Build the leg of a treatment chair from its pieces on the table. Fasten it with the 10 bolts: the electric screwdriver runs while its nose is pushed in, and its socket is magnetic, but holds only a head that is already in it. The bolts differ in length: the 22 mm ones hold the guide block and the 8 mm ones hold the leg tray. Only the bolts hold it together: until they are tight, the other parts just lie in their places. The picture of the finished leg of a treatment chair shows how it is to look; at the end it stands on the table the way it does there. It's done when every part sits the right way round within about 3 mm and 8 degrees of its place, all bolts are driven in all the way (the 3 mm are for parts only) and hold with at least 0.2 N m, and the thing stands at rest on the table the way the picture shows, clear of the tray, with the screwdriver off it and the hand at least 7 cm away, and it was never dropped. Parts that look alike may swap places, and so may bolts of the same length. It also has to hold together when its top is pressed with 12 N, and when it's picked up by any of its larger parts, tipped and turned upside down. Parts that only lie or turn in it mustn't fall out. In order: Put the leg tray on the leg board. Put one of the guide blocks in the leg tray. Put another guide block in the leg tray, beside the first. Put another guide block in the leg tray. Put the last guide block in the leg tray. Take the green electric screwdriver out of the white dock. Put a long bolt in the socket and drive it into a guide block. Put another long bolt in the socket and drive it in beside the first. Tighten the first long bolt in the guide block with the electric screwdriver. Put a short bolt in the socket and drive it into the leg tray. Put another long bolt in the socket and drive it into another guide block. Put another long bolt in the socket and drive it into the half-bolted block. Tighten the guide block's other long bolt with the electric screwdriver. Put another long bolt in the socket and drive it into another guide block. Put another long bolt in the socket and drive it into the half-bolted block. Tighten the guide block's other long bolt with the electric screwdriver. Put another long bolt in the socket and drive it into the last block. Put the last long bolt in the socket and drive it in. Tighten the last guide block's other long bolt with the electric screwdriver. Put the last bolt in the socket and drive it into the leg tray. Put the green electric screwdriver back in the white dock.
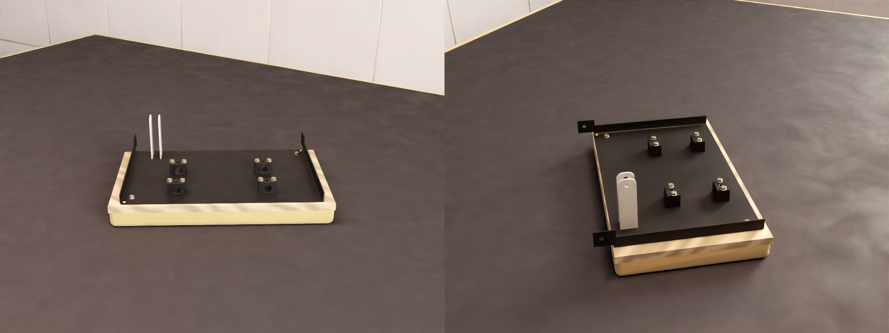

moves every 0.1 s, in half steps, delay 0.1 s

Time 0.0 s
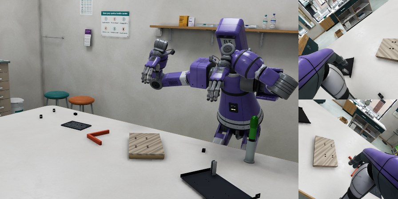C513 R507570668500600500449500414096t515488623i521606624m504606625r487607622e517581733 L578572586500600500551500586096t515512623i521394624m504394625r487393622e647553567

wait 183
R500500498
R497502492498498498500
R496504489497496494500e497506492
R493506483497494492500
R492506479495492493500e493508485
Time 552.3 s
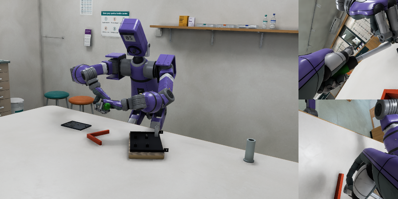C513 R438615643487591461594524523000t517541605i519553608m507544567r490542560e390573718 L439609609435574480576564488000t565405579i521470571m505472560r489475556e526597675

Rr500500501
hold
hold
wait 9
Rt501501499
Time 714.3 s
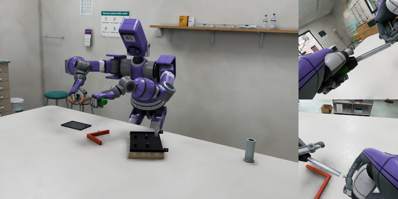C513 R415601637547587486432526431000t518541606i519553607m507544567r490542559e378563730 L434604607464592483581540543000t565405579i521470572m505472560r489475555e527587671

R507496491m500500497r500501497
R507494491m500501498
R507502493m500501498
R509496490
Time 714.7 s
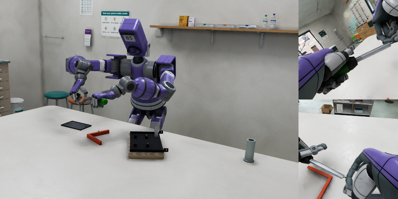C513 R416601636547587487432526432000t517541606i519553607m507545563r490543556e379561729 L435604607464591483581540544000t565405579i521470572m505472560r489475555e527586671

R510494490
R512494490
R514494489
R514496489
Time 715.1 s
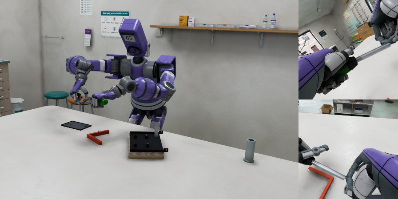C513 R418601634547587487432526432000t516541606i519553608m507545563r490543556e381561727 L435603607463591483580540544000t565404579i521470572m505472560r489475555e527586671

R515496491
R513496492t504514491
R511496494
hold
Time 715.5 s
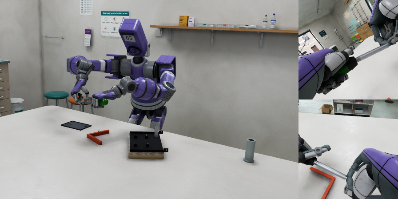C513 R419601633547587487432526432000t516541605i519553608m507545563r490543556e382561726 L435603607463591483580540544000t565404579i521470572m505472560r489475555e527586671

R504496499t505513492i503488492
R501498504
R497498507
R495498507
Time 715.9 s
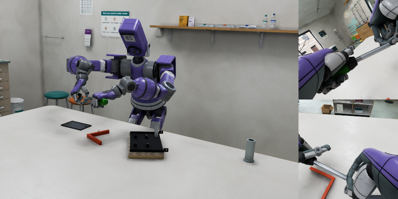C513 R418601634547587486432526432000t516541605i519553608m507545563r490543556e381561727 L435603607463591484580540544000t565404579i521470572m505472560r489475555e527586671

hold
R500498500
hold
hold
hold
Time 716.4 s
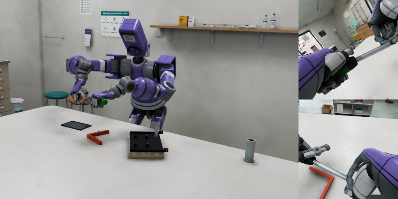C513 R418601635547587486432526432000t516541605i519553608m507545563r490543556e380561727 L434603607463591483581540543000t565404579i521470572m505472560r489475555e527586671

hold
R502498500
hold
R504498497
R506496497
R507494495
R509494492
R510494490
